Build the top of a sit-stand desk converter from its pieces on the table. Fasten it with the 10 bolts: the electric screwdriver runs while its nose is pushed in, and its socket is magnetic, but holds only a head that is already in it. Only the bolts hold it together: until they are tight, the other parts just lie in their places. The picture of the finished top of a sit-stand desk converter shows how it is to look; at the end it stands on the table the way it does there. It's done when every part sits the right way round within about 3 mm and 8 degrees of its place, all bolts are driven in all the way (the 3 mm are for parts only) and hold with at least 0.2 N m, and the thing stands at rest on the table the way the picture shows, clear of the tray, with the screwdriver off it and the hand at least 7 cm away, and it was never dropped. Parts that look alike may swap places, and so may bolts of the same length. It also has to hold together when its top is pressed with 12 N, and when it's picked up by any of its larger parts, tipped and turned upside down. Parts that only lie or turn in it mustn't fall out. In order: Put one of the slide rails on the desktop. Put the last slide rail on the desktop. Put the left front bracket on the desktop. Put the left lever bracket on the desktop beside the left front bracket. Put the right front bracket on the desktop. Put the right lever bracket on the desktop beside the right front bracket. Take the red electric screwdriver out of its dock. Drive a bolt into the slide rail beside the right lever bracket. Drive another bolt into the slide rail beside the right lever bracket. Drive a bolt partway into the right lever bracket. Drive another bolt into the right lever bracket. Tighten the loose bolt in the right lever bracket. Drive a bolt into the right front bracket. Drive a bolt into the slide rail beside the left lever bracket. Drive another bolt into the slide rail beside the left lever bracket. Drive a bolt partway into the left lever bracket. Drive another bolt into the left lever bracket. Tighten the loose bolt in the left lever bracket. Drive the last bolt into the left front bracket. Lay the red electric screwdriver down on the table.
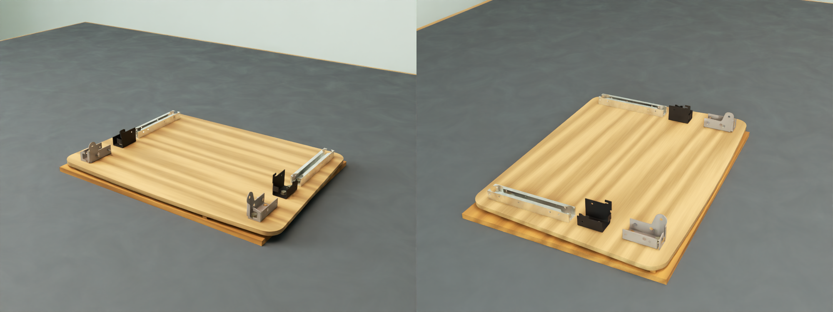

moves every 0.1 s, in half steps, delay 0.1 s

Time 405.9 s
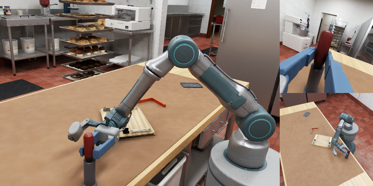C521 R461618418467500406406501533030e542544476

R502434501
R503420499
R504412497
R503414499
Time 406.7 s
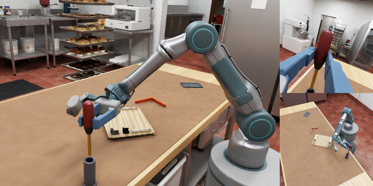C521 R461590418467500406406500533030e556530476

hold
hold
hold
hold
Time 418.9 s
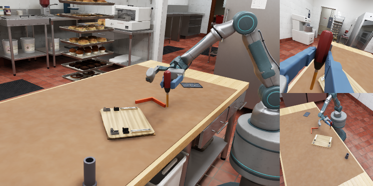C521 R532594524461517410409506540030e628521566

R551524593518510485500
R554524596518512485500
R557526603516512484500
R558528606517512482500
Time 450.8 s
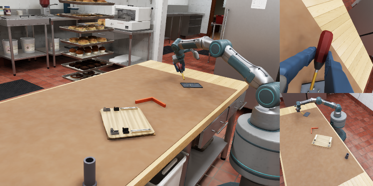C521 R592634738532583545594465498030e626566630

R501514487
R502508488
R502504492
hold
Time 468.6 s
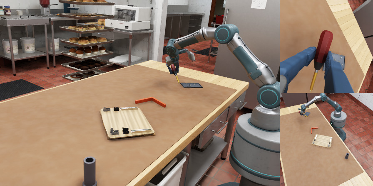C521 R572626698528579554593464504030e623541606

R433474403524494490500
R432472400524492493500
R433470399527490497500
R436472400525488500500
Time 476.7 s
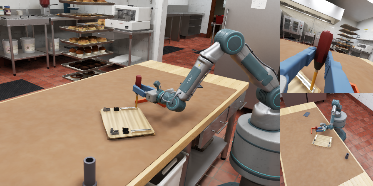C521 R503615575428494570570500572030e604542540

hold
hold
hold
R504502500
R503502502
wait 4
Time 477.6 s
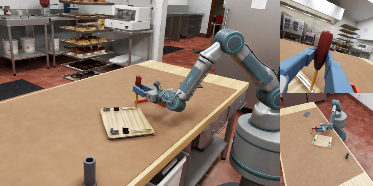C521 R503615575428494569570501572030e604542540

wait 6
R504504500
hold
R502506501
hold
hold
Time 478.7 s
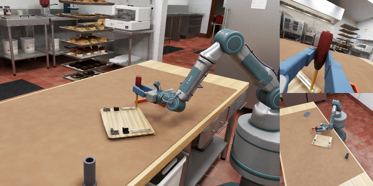C521 R503616575428494570570500572030e604542540

R503498499
R504498500
R504502500
hold
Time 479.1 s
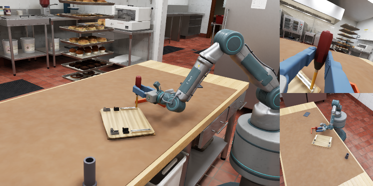C521 R503616575428494569570500572030e603542540

R502504501
R502504501
R503504499
hold
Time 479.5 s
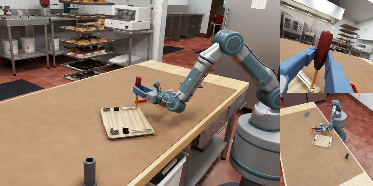C521 R503616575428494570570500572030e603542540

hold
hold
hold
hold
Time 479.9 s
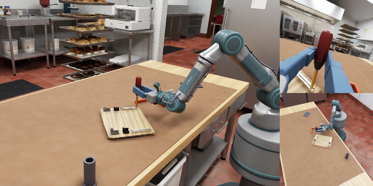C521 R503617575428494570570500572030e603543540

hold
R503504499
hold
hold
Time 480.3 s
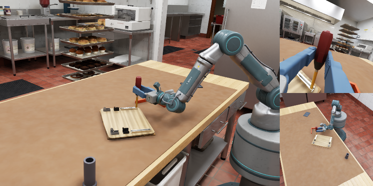C521 R503617575428494570570500572030e603543540

hold
hold
hold
hold
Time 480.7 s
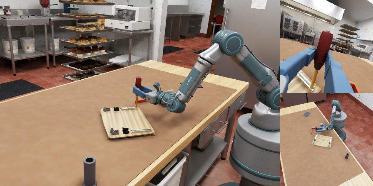C521 R503617575428494570570500572030e603543539

R502504501
hold
hold
R503502499
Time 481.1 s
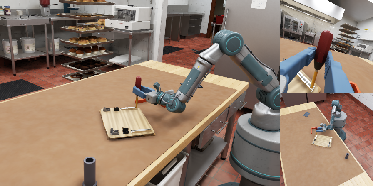C521 R503617575428494569570500572030e603543540

hold
hold
R503504499
hold
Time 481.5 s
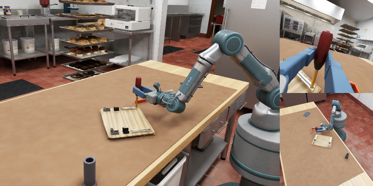C521 R503617575428494570570500572030e603543540

hold
hold
hold
hold
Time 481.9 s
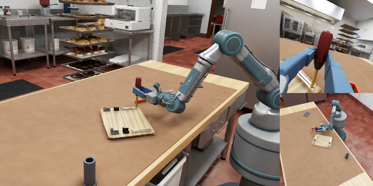C521 R503617575428494570570500572030e603543539

hold
hold
R503504499
hold
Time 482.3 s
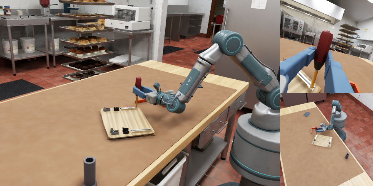C521 R503617575428494570570500572030e603543539

hold
hold
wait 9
R503500499
R500496500
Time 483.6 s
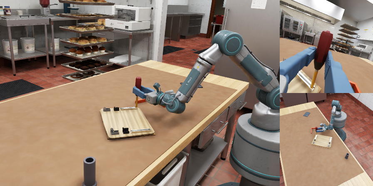C521 R503617575428494570570500572030e602543539

R505492496503500502500
R511488488510500510500
R517490491508500514500
R515492506492500514500
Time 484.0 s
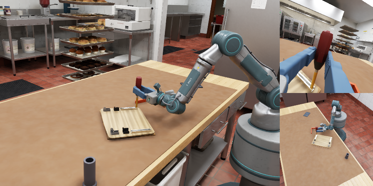C521 R504617574429489569570499572030e602544539

R509492521480500507500
R498494524477500496500
R486494517484500487500
R478494506496498479500
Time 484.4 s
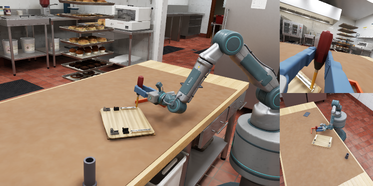C521 R505616577429494570569508572030e604542540

R480494496505498478500
R485494485516498484500
R498492483515500497500
R517494491507500513500
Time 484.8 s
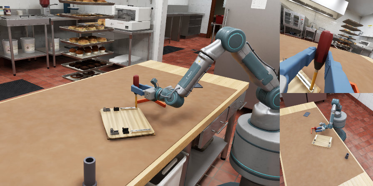C521 R500616576428502570569496572030e605540541

R522494498501500519500
R515496502
hold
hold
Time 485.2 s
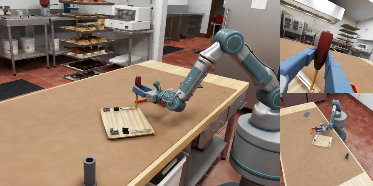C521 R503616575428494569570499572030e604542540

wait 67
R502492501
R502484501
R504474505
R509464509498504499500
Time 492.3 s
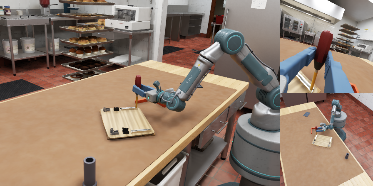C521 R503615575428494570570499572030e604541540

R515464522498512495500
R523474540499522490500
R530486560497530485500
R538494576495536481500
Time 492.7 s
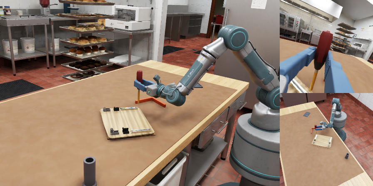C521 R505609580435498576576497565030e608537541

R543498588493540480500
R545502596490540481500
R546504599487538482500
R548504602486536481500
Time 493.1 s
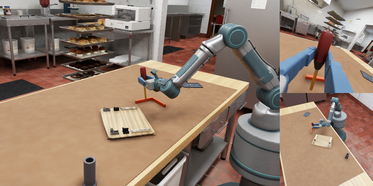C521 R514609598459510590590487542030e608536546

R551506602483534481500
R552506595482530483500
R555506595483528486500
R560506602480528487500
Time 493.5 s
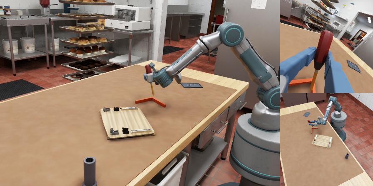C521 R524611619485526595595477521030e609535556

R564508611476528489500
R565508614475526491500
R567510610477522492500
R569510607476520494500
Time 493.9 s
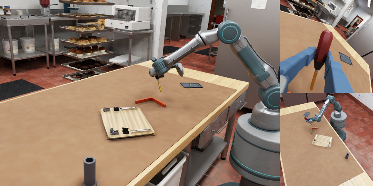C521 R537614642507542590595471506030e611534568

R570510601476520498500
R568510593475518500500
R568512588477516501500
R569514589477514503500
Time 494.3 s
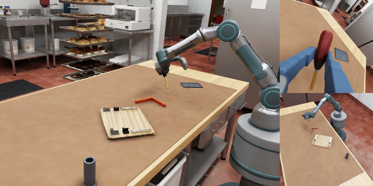C521 R551617664521558579595468498030e615533580

R573516591478514506500
R575516592477512508500
R573516591479510509500
R576514590480510512500
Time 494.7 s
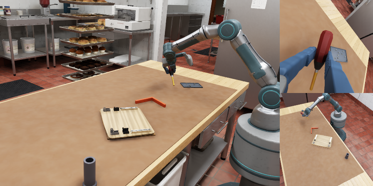C521 R567621683526571565595471494030e622534593

R575512587483510514500
R572510581486508513500
R566510578488506514500
R564508579489506516500
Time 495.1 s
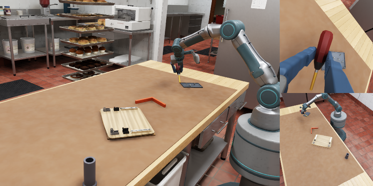C521 R584626704523583551597479490030e631536607

R565506580492504518500
R567506576494504519500
R560514565495504518500
R546526549498502512500
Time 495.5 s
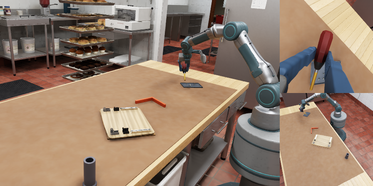C521 R596628719514588545599490488030e638538615

R529532530501502507500
R513528510
R505522496
R500514488
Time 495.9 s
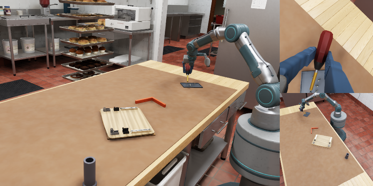C521 R604635727509590543599496487030e642541621

R501510487
R500506488
R499502493
hold
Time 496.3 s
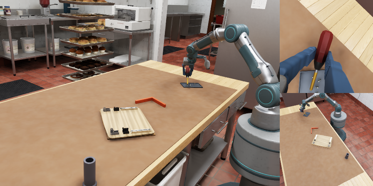C521 R603639725509589544599496487030e641541621

hold
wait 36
R503498490
R504502481500502500500
R503502479
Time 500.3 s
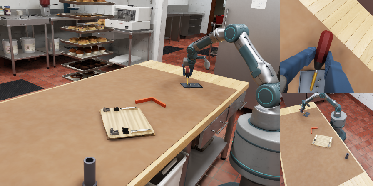C521 R604640724509589544599496487030e641541620

R501500482500502500500
R500498488
hold
hold
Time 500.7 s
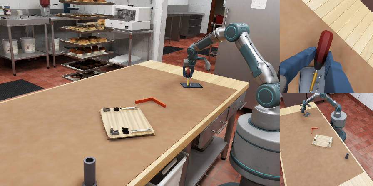C521 R604640721510589543599496486030e641539619

R501496498
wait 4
R501498494500500500500
R501500489497500501500
R500500488
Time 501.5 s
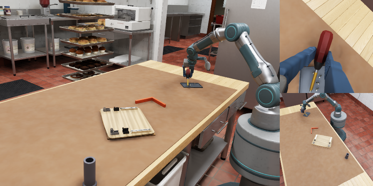C521 R604641721510590543599496486030e641539619

R498498492498500499500
R496498491
R498498492500500500500
R499498493499500502500
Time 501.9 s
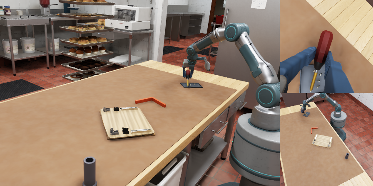C521 R603641719510591540599495486030e641540619

R502498492
R502498492
R500496491
R499500493498500499500
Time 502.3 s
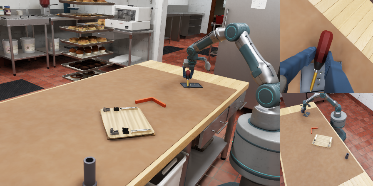C521 R603642718509591540599496486030e641539619

R498502495496500500500
hold
hold
hold
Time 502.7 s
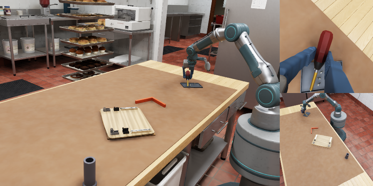C521 R603643717510592537599496486030e641540619

hold
hold
hold
R499498497500498504500
R499500497502492517500
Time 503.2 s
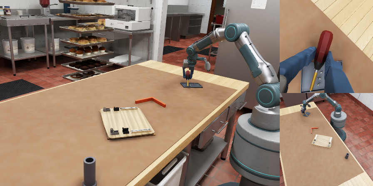C521 R603642717509592537599496486030e641540619

R501500498504492521500
R504498497502500501500
R503496495498506478500
R501494494496510466500
